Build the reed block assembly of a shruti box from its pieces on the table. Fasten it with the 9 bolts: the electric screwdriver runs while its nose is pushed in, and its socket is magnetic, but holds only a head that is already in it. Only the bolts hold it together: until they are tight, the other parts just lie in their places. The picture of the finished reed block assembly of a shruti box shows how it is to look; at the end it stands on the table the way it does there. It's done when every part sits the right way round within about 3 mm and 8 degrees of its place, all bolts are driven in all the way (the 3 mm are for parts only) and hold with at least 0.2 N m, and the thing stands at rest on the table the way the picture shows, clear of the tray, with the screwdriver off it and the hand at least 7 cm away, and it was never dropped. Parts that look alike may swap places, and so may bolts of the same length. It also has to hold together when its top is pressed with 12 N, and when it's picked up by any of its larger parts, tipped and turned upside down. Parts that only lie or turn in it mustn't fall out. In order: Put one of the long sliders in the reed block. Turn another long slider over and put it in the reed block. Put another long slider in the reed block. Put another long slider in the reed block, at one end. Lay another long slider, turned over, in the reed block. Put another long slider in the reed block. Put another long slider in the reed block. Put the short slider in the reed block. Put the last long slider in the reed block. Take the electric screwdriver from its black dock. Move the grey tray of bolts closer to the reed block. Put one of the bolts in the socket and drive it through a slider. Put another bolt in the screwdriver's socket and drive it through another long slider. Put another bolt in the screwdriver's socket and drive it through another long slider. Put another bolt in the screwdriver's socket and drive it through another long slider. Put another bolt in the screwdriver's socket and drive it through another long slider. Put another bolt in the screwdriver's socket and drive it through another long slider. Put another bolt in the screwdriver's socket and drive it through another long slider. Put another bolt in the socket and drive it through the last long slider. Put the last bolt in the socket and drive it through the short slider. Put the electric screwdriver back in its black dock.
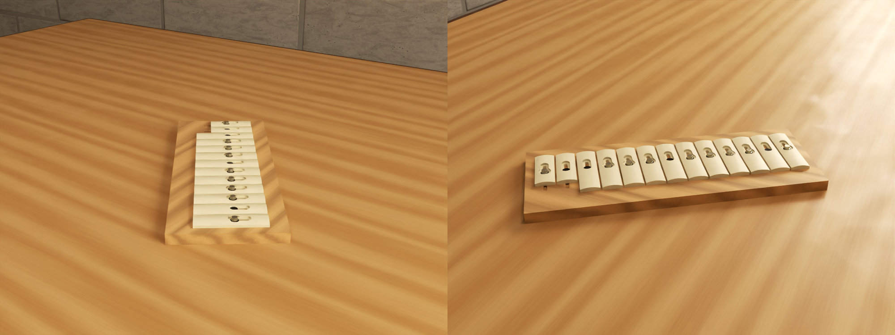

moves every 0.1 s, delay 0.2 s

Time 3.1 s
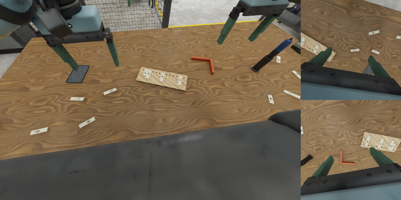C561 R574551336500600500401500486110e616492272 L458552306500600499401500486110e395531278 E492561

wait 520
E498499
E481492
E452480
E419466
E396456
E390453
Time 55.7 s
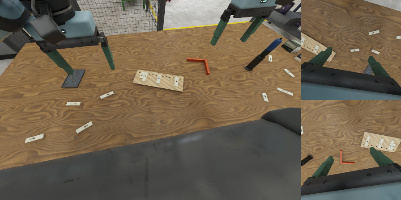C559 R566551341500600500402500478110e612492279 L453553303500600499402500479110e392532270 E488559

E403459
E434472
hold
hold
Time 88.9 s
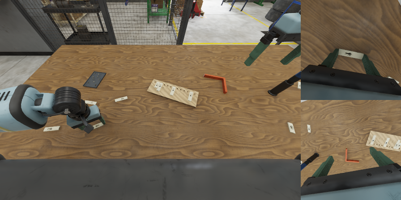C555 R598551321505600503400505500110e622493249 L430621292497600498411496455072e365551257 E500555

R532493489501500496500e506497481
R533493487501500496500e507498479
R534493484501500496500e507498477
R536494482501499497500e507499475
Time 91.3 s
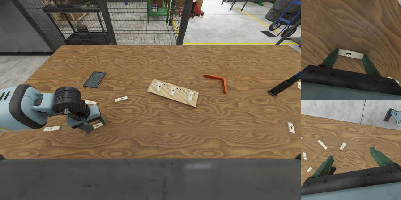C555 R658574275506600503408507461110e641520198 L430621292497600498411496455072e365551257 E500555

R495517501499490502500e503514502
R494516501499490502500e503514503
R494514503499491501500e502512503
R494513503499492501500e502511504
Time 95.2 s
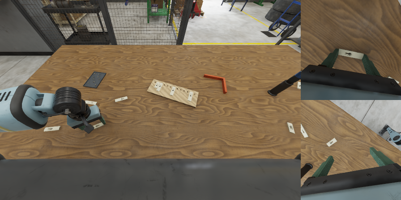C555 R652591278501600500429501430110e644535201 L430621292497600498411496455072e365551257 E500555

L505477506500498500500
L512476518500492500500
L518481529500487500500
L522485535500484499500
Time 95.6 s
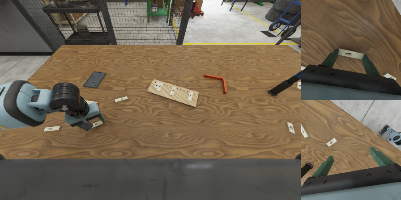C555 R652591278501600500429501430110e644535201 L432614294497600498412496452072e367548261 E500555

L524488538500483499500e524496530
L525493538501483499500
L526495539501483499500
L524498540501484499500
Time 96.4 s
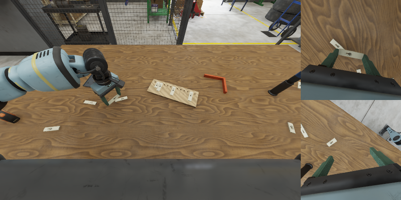C555 R652590278501600500429501430110e644535201 L451607325500600498444498417072e388548282 E500555

L513503518502492500500
L506501509
hold
hold
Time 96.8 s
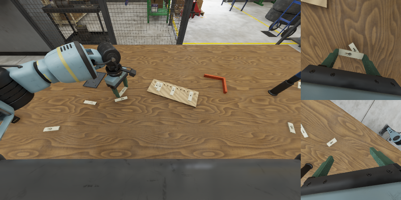C555 R652590278501600500429501430110e644535201 L460608338501600499460500408072e400549289 E500555

hold
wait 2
B500499500
B501496500
B502491500
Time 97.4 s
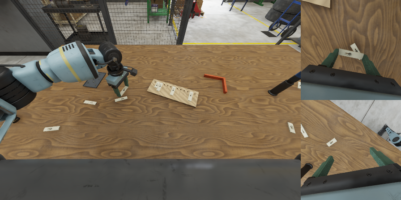C555 R652590278501600500429501430110e644535201 L460608339501600500460500408072e401549289 E500555

B504485500
B505481500
B506477499
B507473499
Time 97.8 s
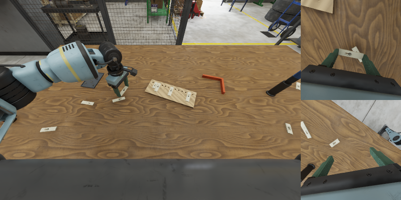C555 R652590278501600500428501430110e643535201 L460608339501600500460500408072e400549289 E500555

B507471500
B508468500
B508466499
B509464499
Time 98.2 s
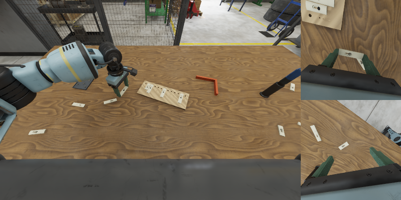C555 R652590278501600500429501430110e644535201 L460608339501600500460500408072e401549289 E500555

B509464500
B509464500
B509464499
B509466499
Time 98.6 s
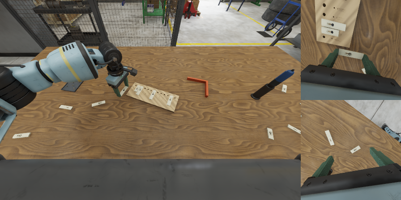C555 R652590278501600500429501430110e642535201 L460608339501600500460500408072e399549289 E500555

B508467499
B507470500
R500500500500499500500 B507473500
B506477500
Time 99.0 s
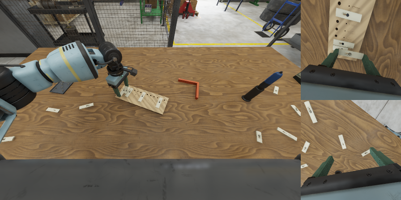C555 R652590278501600500429500430110e644535201 L460608339501600500460500408072e400549289 E500555

R499500500 B505481499
B504485500
B502489500
R499499500 B501494500
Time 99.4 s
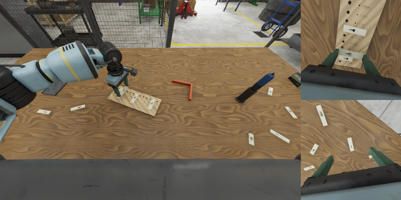C555 R652590278500600500429500429110e644535201 L460608339501600500460500408072e400549289 E500555

hold
hold
hold
hold
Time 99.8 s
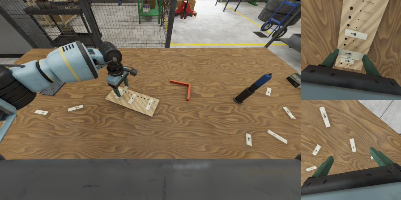C555 R652590278501600500429500429110e644535201 L460608339501600500460500408072e401549289 E500555

hold
hold
hold
hold
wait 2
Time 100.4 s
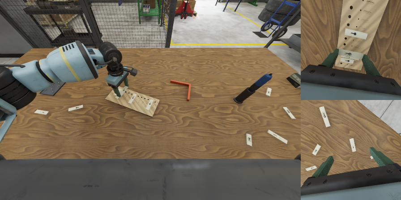C555 R652590278501600500429500429110e644535201 L460608339501600500460500408072e401549289 E500555

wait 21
L498506500
L496514499
L495519499500499500500
L494519499
L495515499
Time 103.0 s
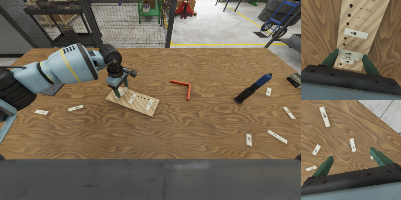C555 R652590278501600500429500429110e644535201 L459612338501600500460500408072e400552288 E500555

L498509499
L499504500
L500502500
L500501500
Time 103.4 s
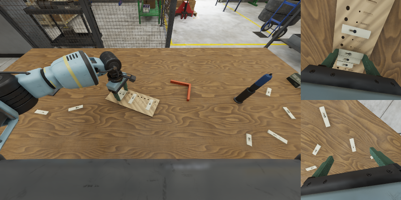C555 R652590278501600500429501429110e644535201 L458617338501600500461500408072e399554288 E500555

L499501500
hold
L498501501
L499501501
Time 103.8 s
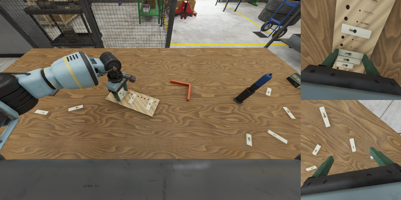C555 R652590278501600500429501429110e644535201 L457618338501600500461500408072e399554288 E500555

hold
L501501500
hold
L501500501
L501500502
L501500502
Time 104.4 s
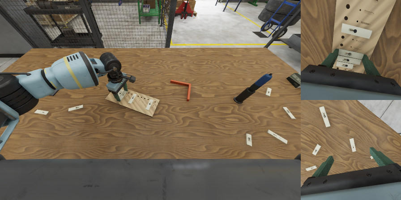C555 R652590278501600500429501429110e644535201 L457618338501600500461500408072e399554288 E500555

hold
hold
hold
hold
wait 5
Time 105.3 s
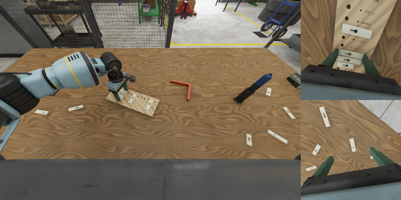C555 R652590278501600500429501429110e644535201 L457618339501600500461500408072e400554288 E500555

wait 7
L501500501501499500514
L501500501501499500510
L500500500500500500500
L500500500
hold
hold
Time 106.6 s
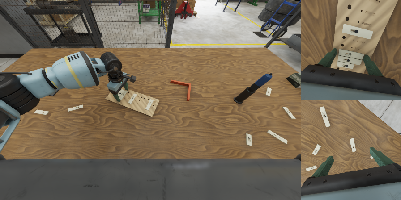C555 R652590278501600500429500429110e644535201 L458618339501600500462500408082e400554288 E500555

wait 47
R500500500500500500475
R499507501 L500491498
R498516502500500500460 L499479496
R497521503500500500474 L501472486
R497522502500500500464 L503471474
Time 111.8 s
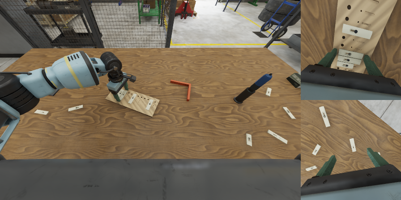C555 R652592278501600500429501429080e644535202 L458615338501600500462500408082e399552288 E500555

R498522501 L502474472
R499522501 L499480476
R500522501 L498489484
R500521501
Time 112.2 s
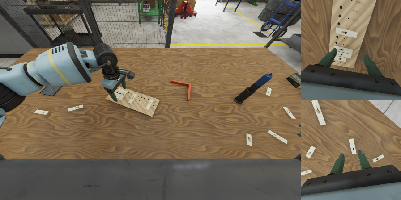C555 R651601279501600500429500429037e644535203 L458604330501600501462501408082e394548286 E500555

R500515501
hold
hold
hold
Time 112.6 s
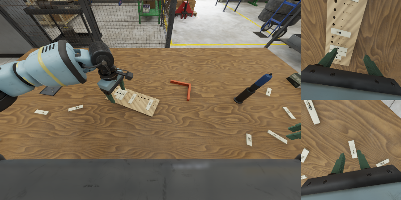C555 R651610280501600500429500429037e645535205 L458602326501600500462500408082e392547285 E500555

hold
L500500500
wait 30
R500501500500500500497
R497509500500500500507
R493519500500500501505
R494521500
